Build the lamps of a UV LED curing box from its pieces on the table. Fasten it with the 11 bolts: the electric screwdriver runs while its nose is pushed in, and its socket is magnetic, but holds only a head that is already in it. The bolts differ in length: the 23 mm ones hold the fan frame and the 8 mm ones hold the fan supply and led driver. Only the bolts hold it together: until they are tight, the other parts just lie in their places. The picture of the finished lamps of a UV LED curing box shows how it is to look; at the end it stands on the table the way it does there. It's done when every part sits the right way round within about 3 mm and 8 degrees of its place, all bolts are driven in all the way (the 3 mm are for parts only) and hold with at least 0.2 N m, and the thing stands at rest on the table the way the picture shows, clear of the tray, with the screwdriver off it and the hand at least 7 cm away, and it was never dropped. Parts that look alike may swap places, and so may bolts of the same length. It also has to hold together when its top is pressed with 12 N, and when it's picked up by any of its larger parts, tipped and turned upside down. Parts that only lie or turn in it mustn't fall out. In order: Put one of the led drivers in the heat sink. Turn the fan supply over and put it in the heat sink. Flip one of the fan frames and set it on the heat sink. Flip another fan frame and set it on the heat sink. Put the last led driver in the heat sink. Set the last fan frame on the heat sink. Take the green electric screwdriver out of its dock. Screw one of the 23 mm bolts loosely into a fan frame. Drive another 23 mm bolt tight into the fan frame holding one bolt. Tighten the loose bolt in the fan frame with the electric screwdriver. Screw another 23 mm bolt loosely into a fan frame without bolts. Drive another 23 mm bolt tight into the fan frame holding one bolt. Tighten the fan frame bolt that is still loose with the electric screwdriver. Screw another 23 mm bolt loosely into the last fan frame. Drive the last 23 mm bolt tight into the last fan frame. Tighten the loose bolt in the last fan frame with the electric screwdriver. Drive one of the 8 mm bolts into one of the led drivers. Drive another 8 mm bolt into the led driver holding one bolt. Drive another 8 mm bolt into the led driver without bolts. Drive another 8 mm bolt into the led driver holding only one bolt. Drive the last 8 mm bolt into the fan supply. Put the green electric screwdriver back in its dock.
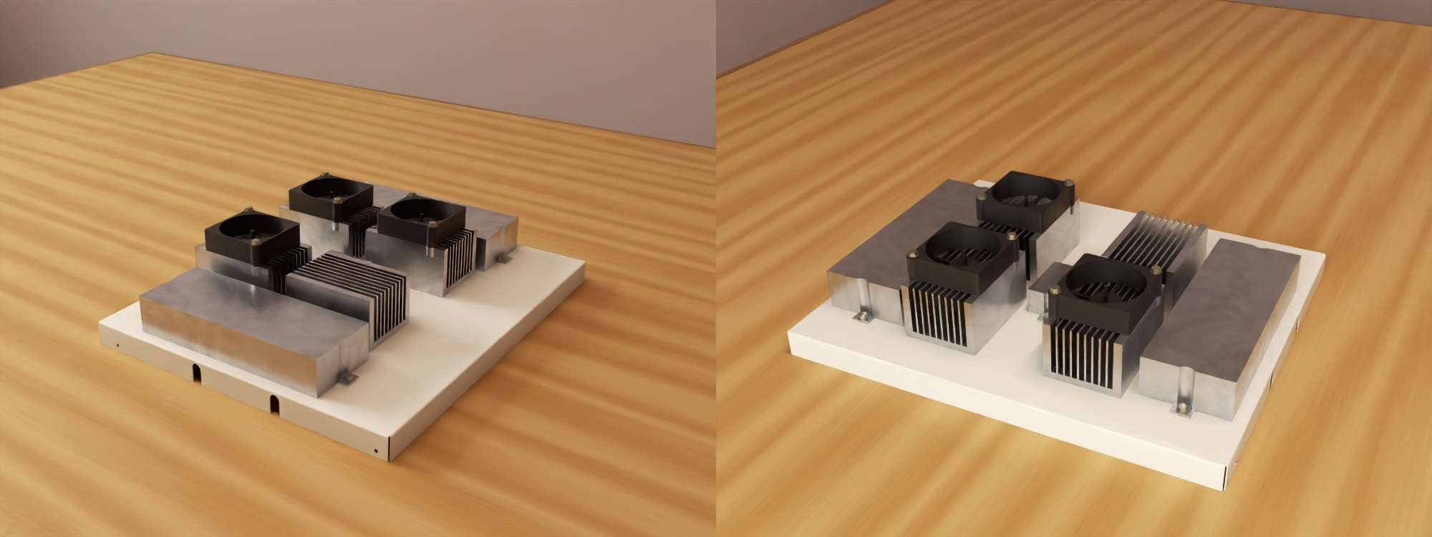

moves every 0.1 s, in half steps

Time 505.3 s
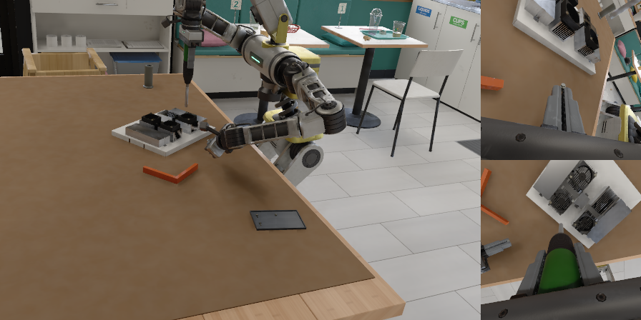C526 R469631689500600500462500592037e459595758 L494684650465549580554441559002e581634605

R528494426 L440478581505528567500e444528493
R521502442 L440478581506524569500
R510508465 L443480578505518567500
R504510483 L448484571505514564500
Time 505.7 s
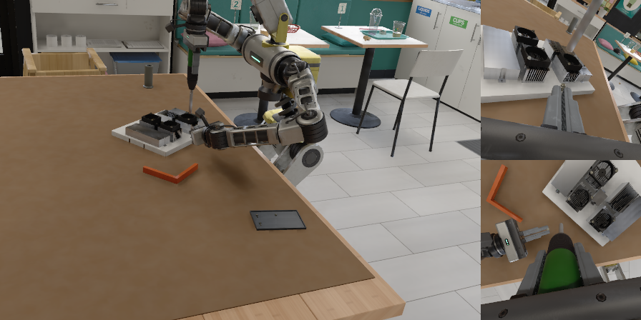C526 R473632676500600500462500592037e464594745 L481680668462526589586476544002e568642604

L460486555503510550500
L476490536502506533500
L489494518500504518500
hold
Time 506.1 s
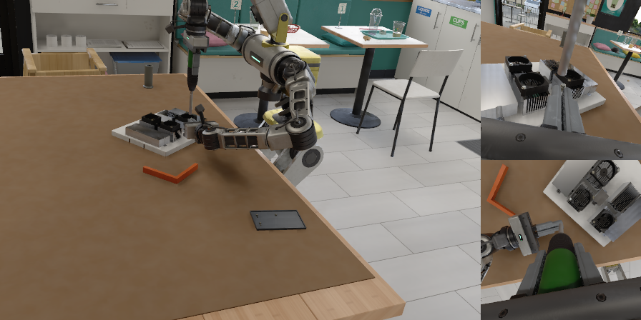C526 R474633675500600499462500592037e464595745 L475678677462514591592500538002e562649606

hold
L500500500
hold
R500498500
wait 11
R501500502
R503504503
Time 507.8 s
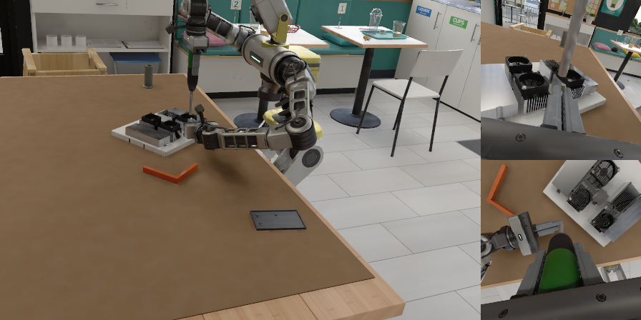C526 R474633675500600499462500592037e464595745 L475678677462514591592500538002e562649606

R504508505
R505512503
R505514503 L500498500
R501512502
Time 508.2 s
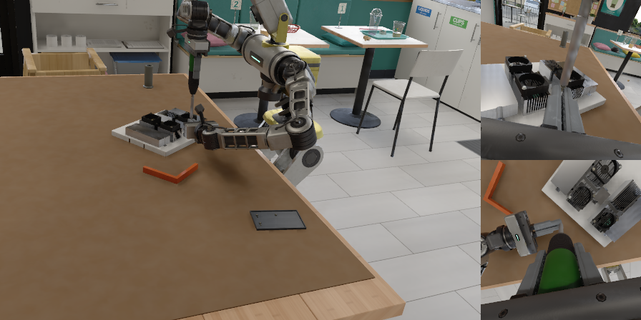C526 R475636676500600499462500592037e463596746 L475678677462514591592500538002e562649606

R500510500
R500510500 L500500500503500500500
R500508500 L500498500507500502500
R500506500 L501496502511500506508
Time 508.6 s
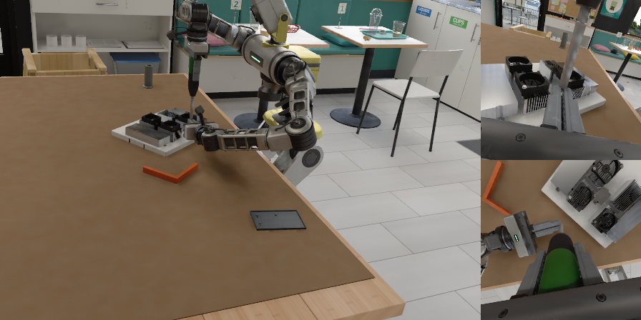C526 R475638676500600499462501592037e463597746 L475678677462511592592500539002e562650606

L501494502514500507500
R500504500 L501494502515500505500
L500496503512500505500
L500496503510500505500
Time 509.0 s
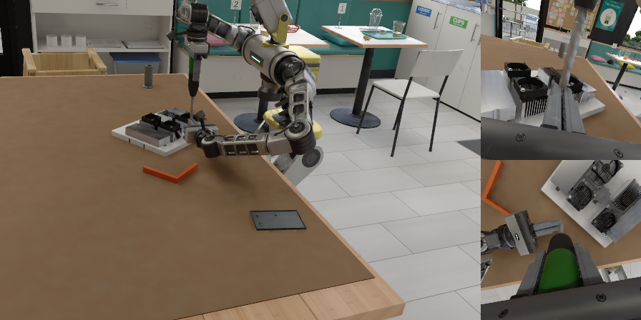C526 R475638676500600500462500592037e462597746 L475678677461503592592500539002e562654607

Le497500500
hold
hold
hold
R500500500
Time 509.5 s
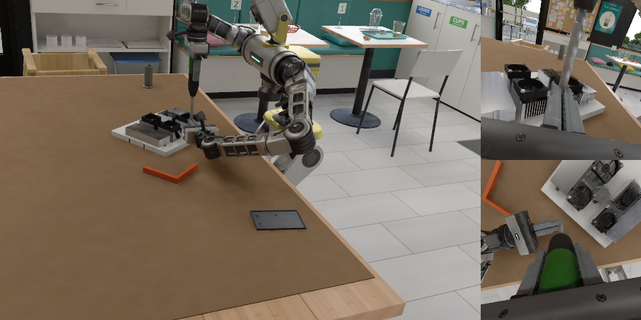C526 R475638676500600500462500592037e462597746 L475678677461501592592500539002e561654607

R500498500
R500498500
R500498500
R500498500
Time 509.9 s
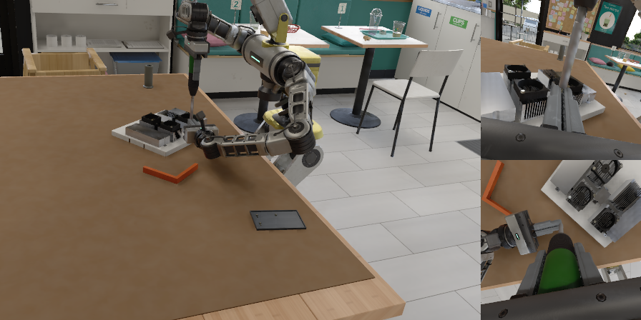C526 R475637676500600500462500592037e463597746 L475678677461500592592500539002e561654607

hold
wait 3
L500500500503500500500
hold
hold
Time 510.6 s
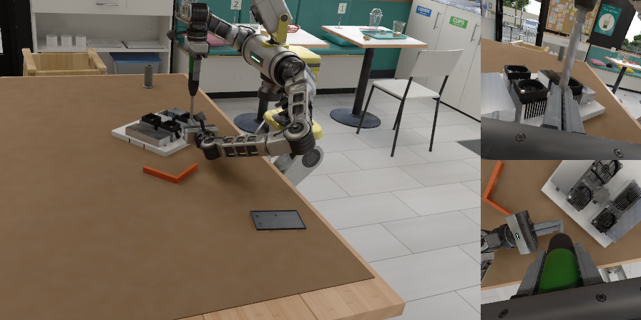C526 R475637676500600499462500592037e463597746 L475678677461499592592500539002e561654607

hold
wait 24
L500500500500500500514
L500500500500500500511
hold
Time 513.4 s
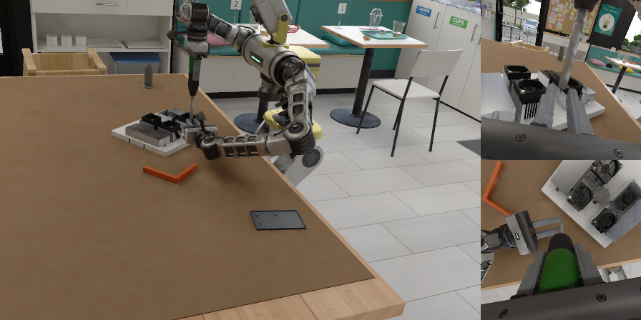C526 R475638676500600499462500592037e463597746 L475678677461499592592500539013e561654607

hold
L502500499
R500496500 L503500497
R501494502 L505500490
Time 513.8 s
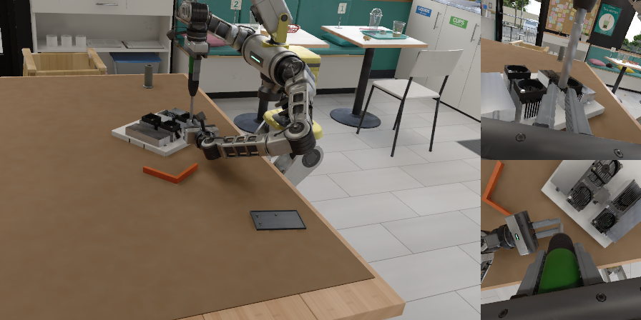C526 R475637676500600499462500592037e463597746 L475678677461499592592500539013e562654607

R502492509 L510500478499500498500
R505490522e497488518 L518502466499500493500
R511494543 L526506454497498479500
R518502564 L534510444494496463500
